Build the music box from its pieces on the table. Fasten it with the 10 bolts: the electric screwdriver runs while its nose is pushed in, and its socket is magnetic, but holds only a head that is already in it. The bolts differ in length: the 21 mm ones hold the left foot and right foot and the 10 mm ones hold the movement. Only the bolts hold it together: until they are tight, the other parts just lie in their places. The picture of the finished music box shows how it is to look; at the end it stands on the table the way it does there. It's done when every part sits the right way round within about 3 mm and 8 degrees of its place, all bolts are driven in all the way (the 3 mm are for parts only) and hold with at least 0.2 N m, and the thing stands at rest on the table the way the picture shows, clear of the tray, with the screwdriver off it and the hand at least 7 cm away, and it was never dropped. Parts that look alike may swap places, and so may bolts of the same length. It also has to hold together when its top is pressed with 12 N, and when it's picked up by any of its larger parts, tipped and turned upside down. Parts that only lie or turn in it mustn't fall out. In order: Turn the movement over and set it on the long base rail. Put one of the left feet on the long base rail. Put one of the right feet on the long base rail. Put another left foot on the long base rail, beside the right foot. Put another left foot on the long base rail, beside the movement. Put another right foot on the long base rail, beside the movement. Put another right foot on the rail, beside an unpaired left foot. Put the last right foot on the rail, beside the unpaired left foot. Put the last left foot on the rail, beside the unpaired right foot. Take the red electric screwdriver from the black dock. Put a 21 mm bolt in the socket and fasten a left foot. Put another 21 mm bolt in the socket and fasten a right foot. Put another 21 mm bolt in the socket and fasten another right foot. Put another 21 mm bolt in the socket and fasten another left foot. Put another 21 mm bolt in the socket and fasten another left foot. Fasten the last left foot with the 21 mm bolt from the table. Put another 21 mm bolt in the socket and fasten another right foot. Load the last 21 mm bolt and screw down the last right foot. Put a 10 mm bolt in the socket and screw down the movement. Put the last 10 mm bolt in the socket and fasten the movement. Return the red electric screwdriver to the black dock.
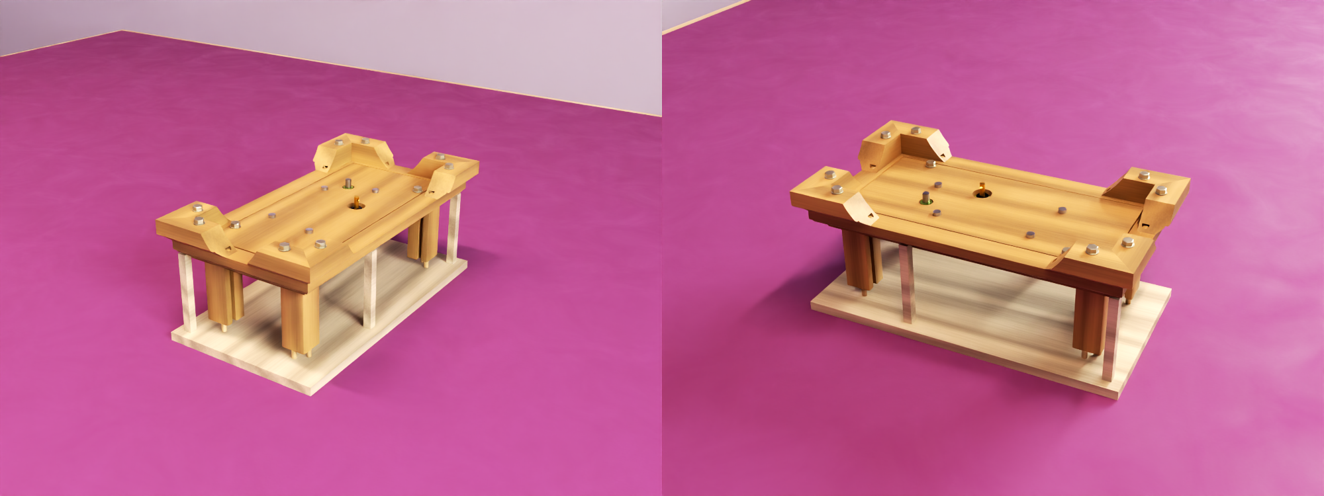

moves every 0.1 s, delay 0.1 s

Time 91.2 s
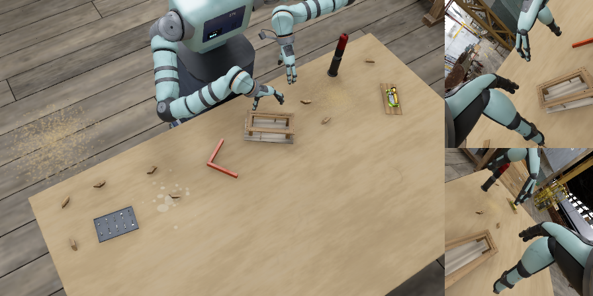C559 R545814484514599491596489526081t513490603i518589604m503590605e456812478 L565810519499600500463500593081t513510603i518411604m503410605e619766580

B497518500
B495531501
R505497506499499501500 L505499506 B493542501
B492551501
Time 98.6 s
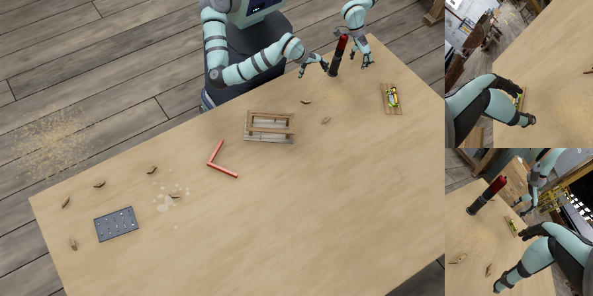C559 R590813523513599491596489527081t513490603i520589604m505590605e501811515 L644825547497600503430496572042t514482606i519427607m505427605e669777626

L543516486500483499500t499515499i501499498m500499500
L542516486500483499500t499521501m500496500
L540517487501482500500t499523501i501491499m500492501
L538518488501482500500t499505500i500501500m500501501
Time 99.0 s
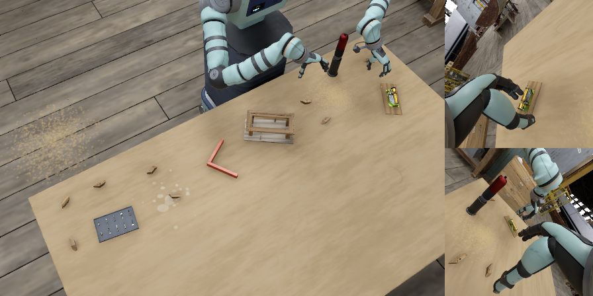C559 R591813523513599491596489527081t513490603i520589604m505590605e501811515 L663833541496600504414495551045t513488605i520430605m505430605e668781623

L536518489501483499500t500505500i500498500m500498500
L534519490500483499500
L531520490500482499500
L528523491501482499500
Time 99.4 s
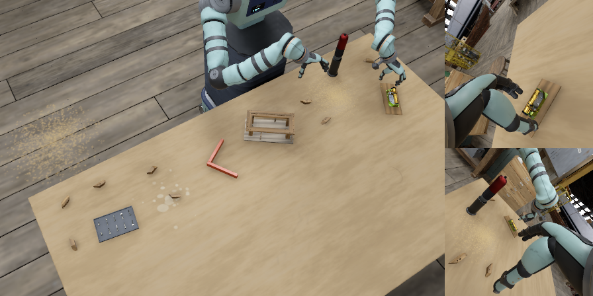C559 R591813523513599491596489527081t513490603i520589604m505590605e501811515 L679842536494600505404493527054t513494605i520427605m505427605e665787615

L522526493501483499500
L514526496500486499500
L506522499499492499500
L501516500499496499500
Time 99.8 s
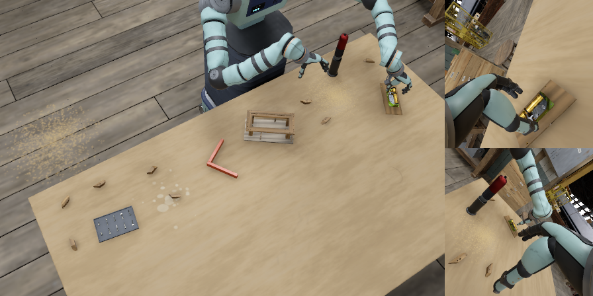C559 R591814523513599491596489527081t513490603i520589604m505590605e501811515 L687854533493600506400493504056t513495605i520427605m505427605e659794605

hold
L499500501
hold
hold
hold
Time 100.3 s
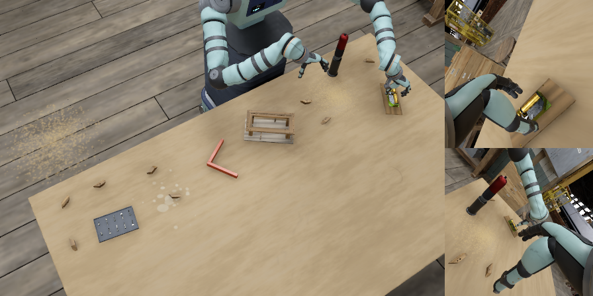C559 R590813523513599491596489527081t513490603i520589604m505590605e501811515 L688858533493600505400493502056t513495605i520427605m505427605e657796604

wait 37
L500500501t500499500m500501500
L503506501m500500501
L505512501t499500500m500500501
L503515501t500493500i500503500m500503500
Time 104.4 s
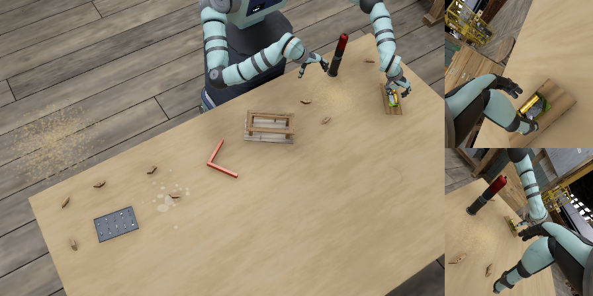C559 R590813523513599491596489527081t513490603i520589604m505590605e501811515 L689860533493600505400493502055t513494605i520427605m505427606e657797604

L501516502499500500500t501485499i500507500m500508499
L500515502t502476496i499513499m500512497
L499512501t502472493i499516498m500515496
L499506502t499510501i500496500m500496501
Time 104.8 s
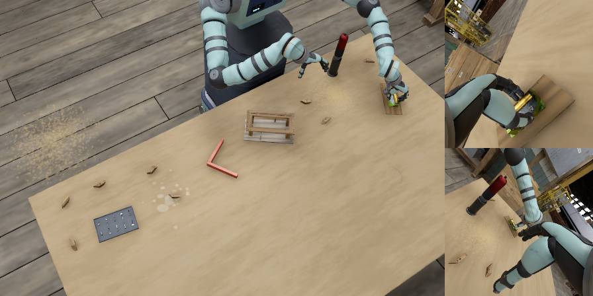C559 R590813523513599491596489527081t513490603i520589604m505590605e501811515 L690867533493600504400493502031t513480603i519436605m505436604e655801603

Lt499511502i501495501m500495502
L500505502t499497500i500505500m500503501
Lt499494499i500509499m500507499
Lt500493499m500507499
